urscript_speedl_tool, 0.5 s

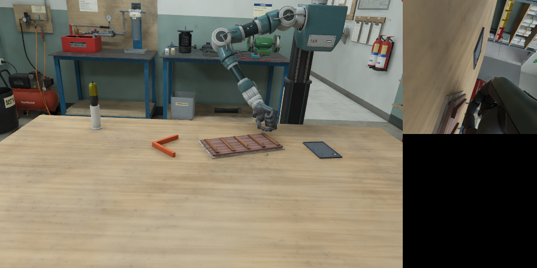R 299 486 1234, -31 46 -83, 94 0 -35, 0, tips 17 40 107, 19 52 108, 6 44 71, -10 40 64, -21 40 57. Base. Camera 527, 2 38 92, 100 -4 0

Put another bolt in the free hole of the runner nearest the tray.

speedl(in_tool([0.013, -0.003, 0.007, 0.00, 0.00, 0.00]), a=5)
rq_move(253)
set_thumb([0.000, 0.000, 0.000])
set_index([0.000, 0.000, 0.000])
set_middle([0.000, 0.000, 0.000])
set_ring([0.000, 0.000, 0.000])
set_little([0.000, 0.000, 0.000])
set_base([0.000, 0.000, 0.000])
